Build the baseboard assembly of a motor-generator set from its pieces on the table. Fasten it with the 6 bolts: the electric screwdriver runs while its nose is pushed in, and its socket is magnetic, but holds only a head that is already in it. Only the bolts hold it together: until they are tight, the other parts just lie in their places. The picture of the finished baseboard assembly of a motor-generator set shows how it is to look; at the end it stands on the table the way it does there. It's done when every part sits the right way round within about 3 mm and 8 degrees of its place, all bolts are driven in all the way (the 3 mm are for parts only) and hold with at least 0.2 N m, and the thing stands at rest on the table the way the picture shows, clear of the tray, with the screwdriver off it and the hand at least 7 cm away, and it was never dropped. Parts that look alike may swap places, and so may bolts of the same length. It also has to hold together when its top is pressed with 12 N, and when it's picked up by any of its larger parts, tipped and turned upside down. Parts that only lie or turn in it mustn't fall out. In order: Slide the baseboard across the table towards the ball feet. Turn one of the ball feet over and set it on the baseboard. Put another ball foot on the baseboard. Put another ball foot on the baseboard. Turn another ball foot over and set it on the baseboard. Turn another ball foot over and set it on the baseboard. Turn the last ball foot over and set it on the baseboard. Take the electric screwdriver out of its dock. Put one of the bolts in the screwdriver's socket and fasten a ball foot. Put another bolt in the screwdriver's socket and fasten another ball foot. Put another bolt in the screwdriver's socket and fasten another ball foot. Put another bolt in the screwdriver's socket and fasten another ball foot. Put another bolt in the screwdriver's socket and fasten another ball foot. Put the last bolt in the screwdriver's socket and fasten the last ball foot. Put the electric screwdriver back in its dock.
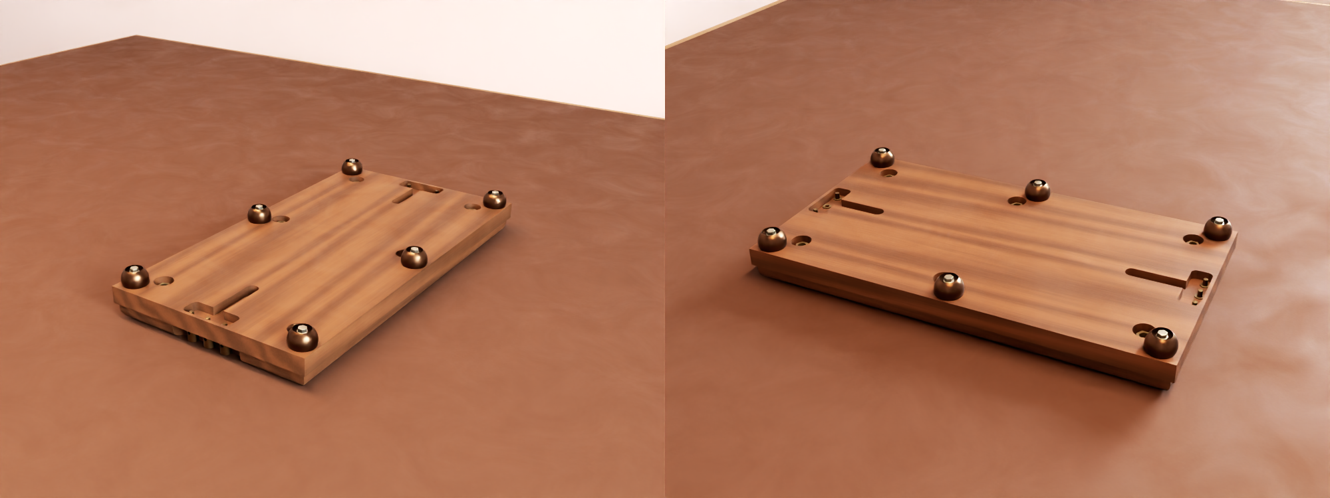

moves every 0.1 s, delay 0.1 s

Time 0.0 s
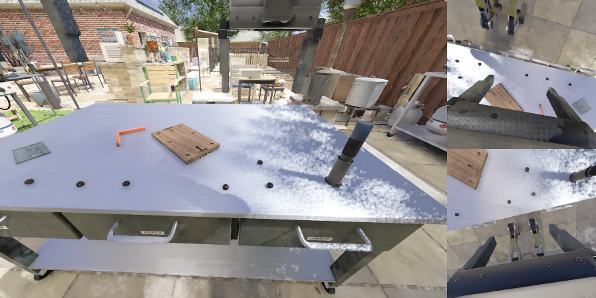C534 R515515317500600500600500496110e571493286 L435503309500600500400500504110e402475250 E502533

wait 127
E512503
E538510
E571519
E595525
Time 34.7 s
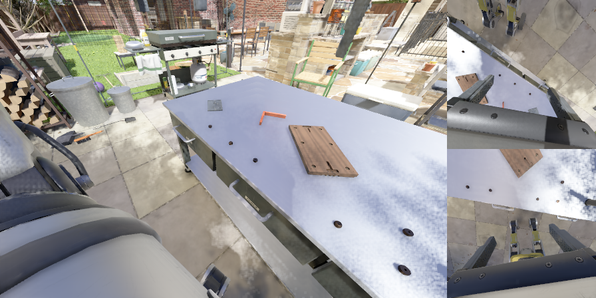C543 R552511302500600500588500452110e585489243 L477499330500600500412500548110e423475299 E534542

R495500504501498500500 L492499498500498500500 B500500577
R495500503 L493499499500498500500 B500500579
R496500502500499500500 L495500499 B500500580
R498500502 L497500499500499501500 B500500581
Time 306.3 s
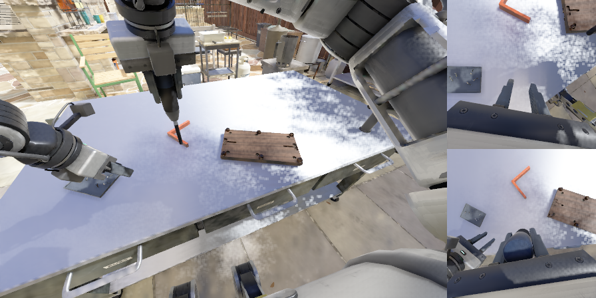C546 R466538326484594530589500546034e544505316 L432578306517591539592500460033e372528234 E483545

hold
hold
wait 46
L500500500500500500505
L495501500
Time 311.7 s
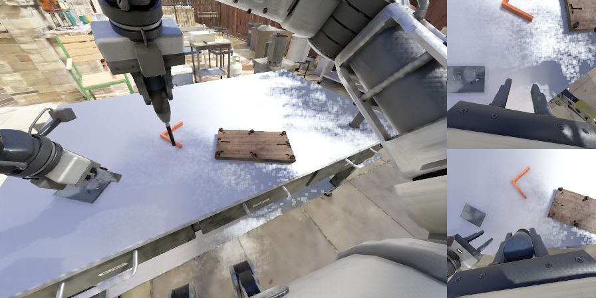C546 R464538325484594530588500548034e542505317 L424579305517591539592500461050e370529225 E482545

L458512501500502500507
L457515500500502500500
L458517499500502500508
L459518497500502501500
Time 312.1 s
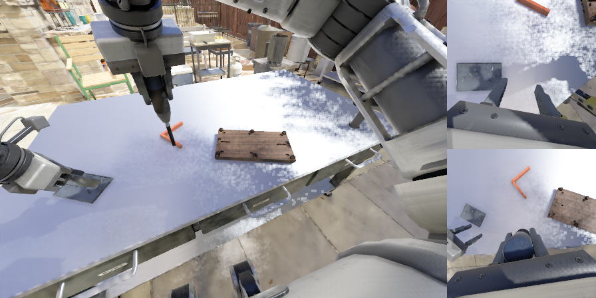C546 R464538325484594530588500548034e542505317 L406585305518591538591499457065e370531216 E482545

L459519497500502501508
L460521498500502500500
L461523499500502500505
L464522499
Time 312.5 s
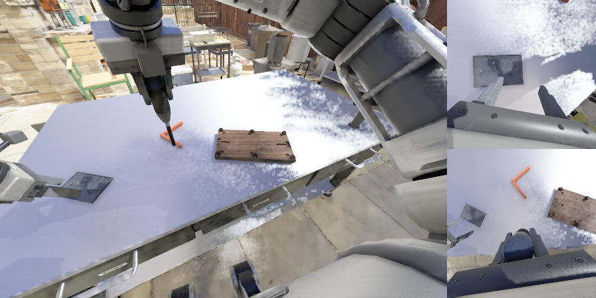C546 R464538325484594530588500548034e542505317 L390593304519591537589499455073e370533213 E482545

L468519499500501501500
L477513499
L486508499500501500500
L493503500
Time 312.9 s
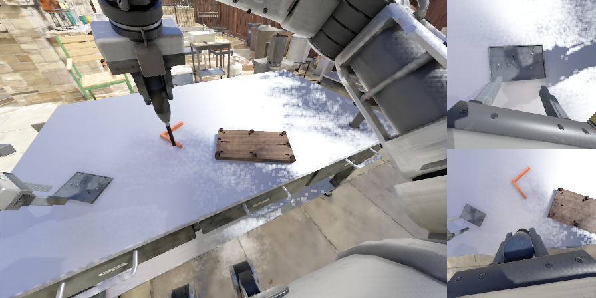C546 R464538325484594530588500548034e542505317 L376602304520591537588500453078e370535214 E482545

L498501500500500500505
hold
hold
L500499500500500501497
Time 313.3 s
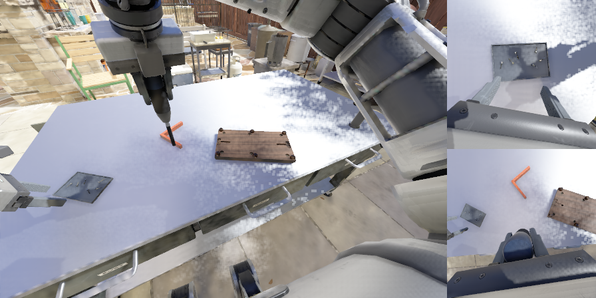C546 R464538325484594530588500548034e542505317 L374602304520591537588500453083e370535214 E482545

hold
hold
hold
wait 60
L500497500
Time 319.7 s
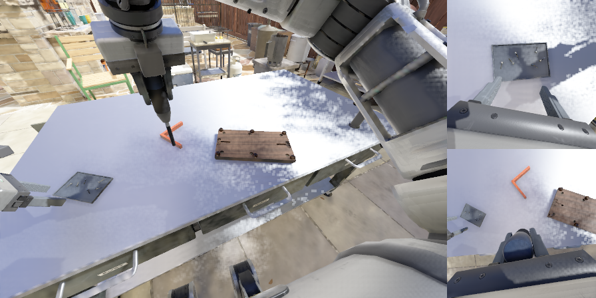C546 R464538325484594530588500548034e542505317 L374602304519591537588500453080e370535214 E482545

L501493500500499499496
L503489501497494498500e500494503
L507486504493487497496
L510489506489480497496
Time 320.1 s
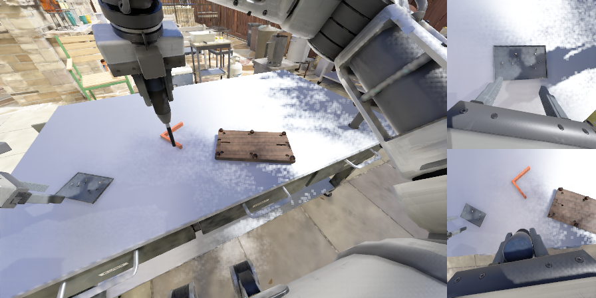C545 R464539325484594530588500548034e542505318 L376599305518592534592496462076e370534216 E482545

L511495505487475497500
L511498505488473498496
L510500507488473498500e502496523
Re499503499 L510502507488472499496
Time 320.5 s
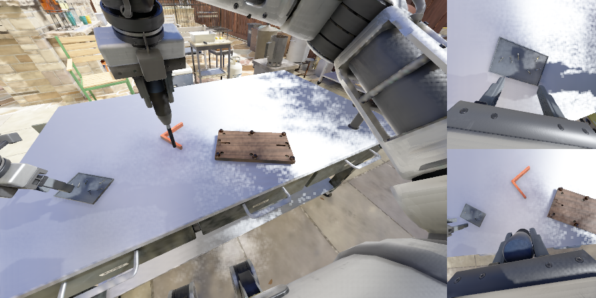C546 R464539325484594530588500548034e542506317 L380598307511597523599489497068e370534222 E482545

L510502506488472500500e504496525
Re500502499 L511503505489472500496
L511502507490472501500e506495526
L511511505490474502496
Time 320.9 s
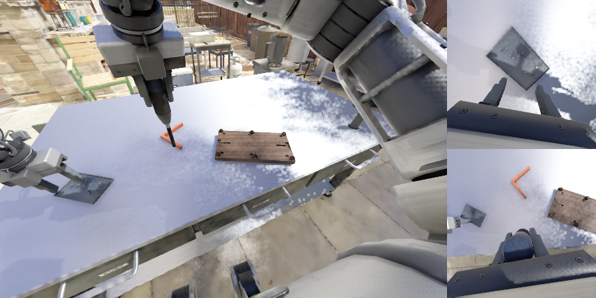C546 R464539325484594529588500548034e542505317 L385598310504600507589493545060e373532235 E482545

L509514505493478503500
L506519501495485502496
L502514501498493501500
L501508500500498500496
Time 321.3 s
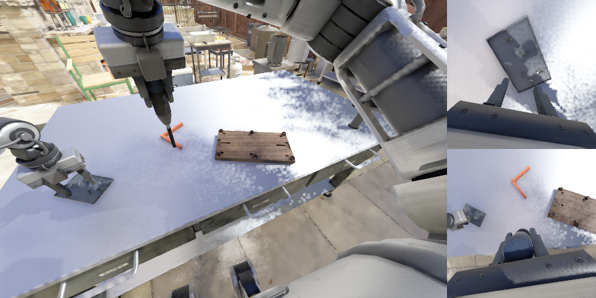C546 R464539325484594530588500548034e542505317 L388605311500600500576500564052e375534242 E482545

hold
L500500500500500500496
hold
L500499500500500500496
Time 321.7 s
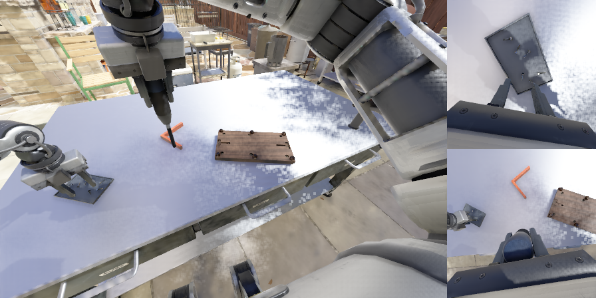C546 R464539325484594530588500548034e542505317 L388606311500600500576500565044e375535242 E482545

hold
L500500500500500500496
hold
L500500500500500500496
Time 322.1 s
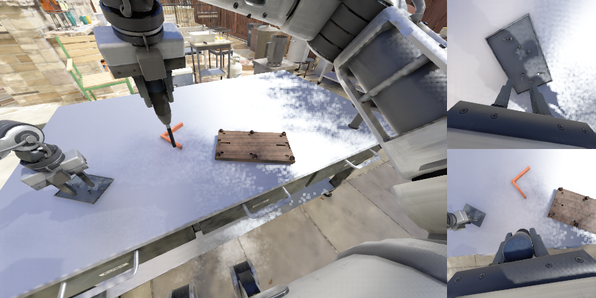C546 R464539325484594530588500548034e542505317 L388606311500600500576500565036e375535242 E482545

hold
L500500500500500500496
hold
L500500500500500500496
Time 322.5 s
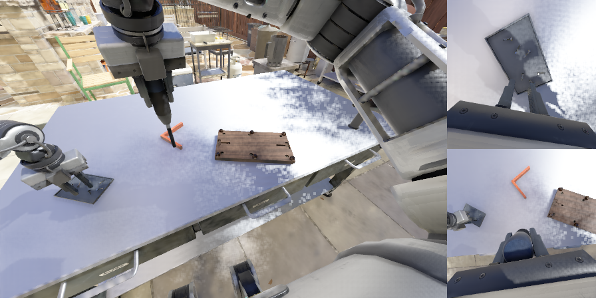C546 R464539325484594530588500548034e542505317 L388606311500600500576500565028e375535242 E482545

hold
L500500500500500500496
hold
L500500500500500500496
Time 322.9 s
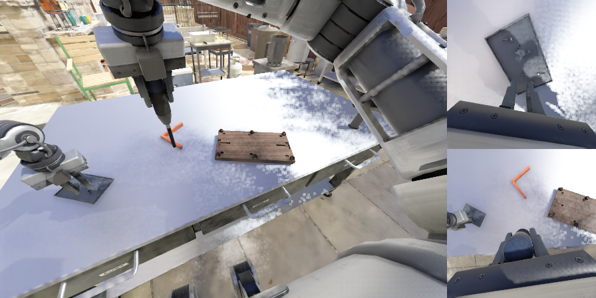C546 R464539325484594530588500548034e542505317 L388606311500600500576500565020e375535242 E482545

hold
L500499500500500500496
hold
hold
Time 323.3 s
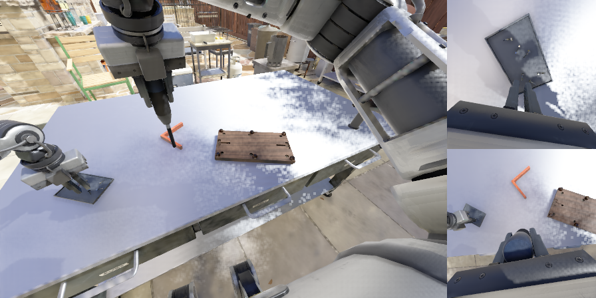C546 R464539325484594530588500548034e542505317 L388606311500600500576500565012e375535243 E482545

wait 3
L500500499500500500503
L500500499500500500503
L500500500500500500496
hold
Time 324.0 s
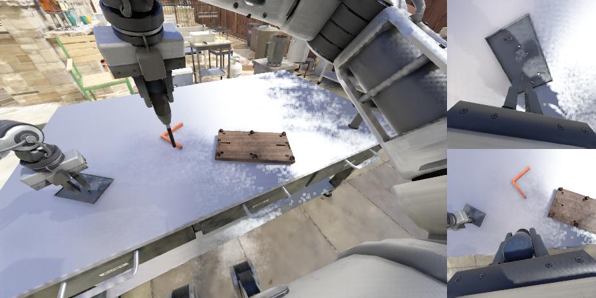C546 R464539325484594530588500548034e542505317 L388606311500600500576500565011e375535242 E482545

hold
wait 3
L500500500500500500503
hold
L500500500500500500496
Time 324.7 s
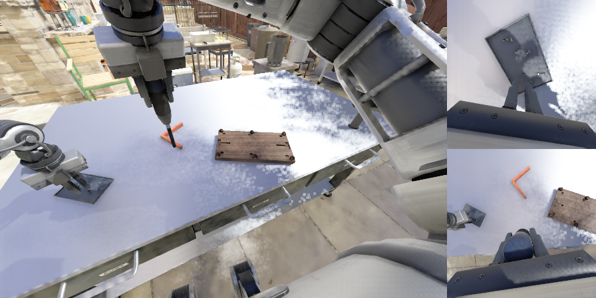C546 R464539325484594530588500548034e542505317 L388606311500600500576500565014e375535242 E482545

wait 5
L500500500500500500503
hold
hold
hold
L500500500500500500503
L500500500500500500503
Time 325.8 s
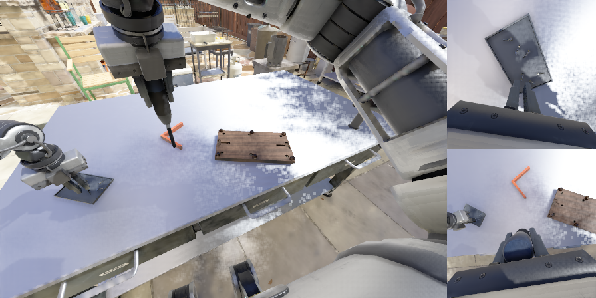C546 R464539325484594530588500548034e542505317 L388606311500600500576500565013e375535243 E482545

L500500500500500500496
hold
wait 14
L500498499
L500494500
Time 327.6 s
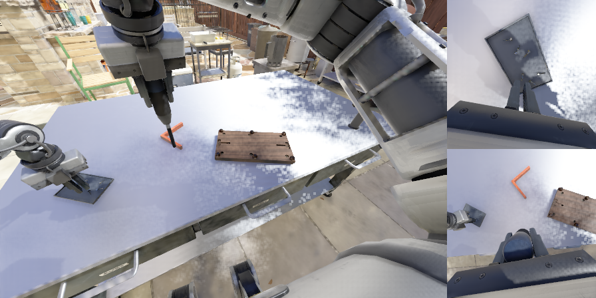C546 R464539325484594530588500548034e542505317 L388606311500600500576500565008e375535243 E482545

L499489502500503500500
L495485506500510500500
L489486512500517500500
L483491517500524500500
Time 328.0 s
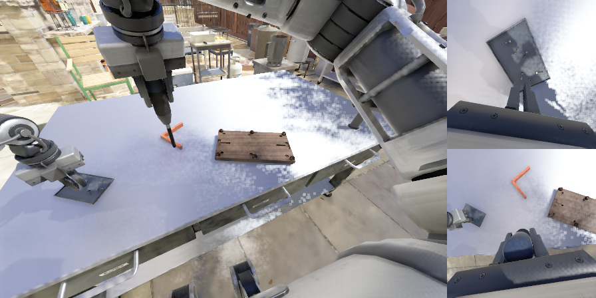C546 R464539325484594530588500548034e542505317 L387602313500600500580500560008e375533243 E482545

L481500518500525500500
L485510514500520500500
L490516510500513500500
L496514505
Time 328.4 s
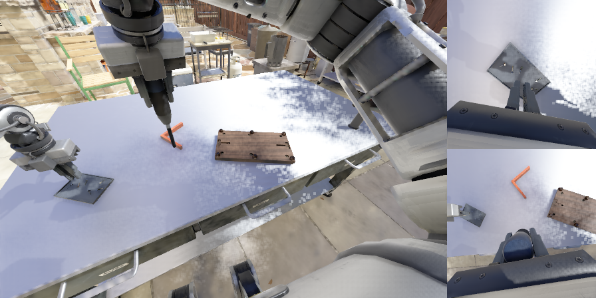C546 R464539325484594530588500548034e542505317 L379602320500600499596500528008e379535250 E482545

L499509501
L500504499
hold
hold
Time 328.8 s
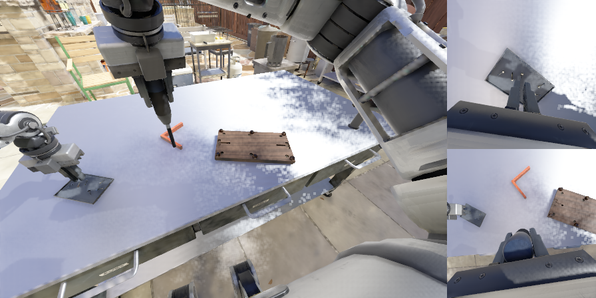C546 R464539325484594530588500548034e542505317 L379606321500600499597500525008e379536251 E482545

hold
hold
hold
L500500500500501500500
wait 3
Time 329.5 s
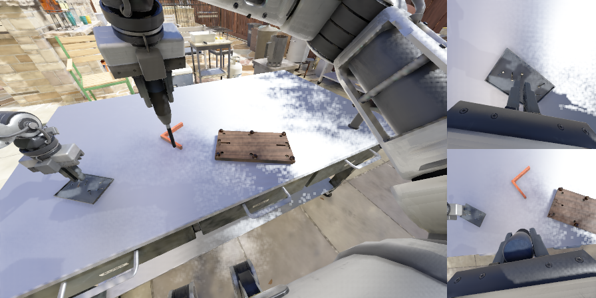C546 R464539325484594530588500548034e542505317 L379606321500600500597500525008e379536250 E482545

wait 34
L499501500
hold
L500502499
L500503499
L500504499
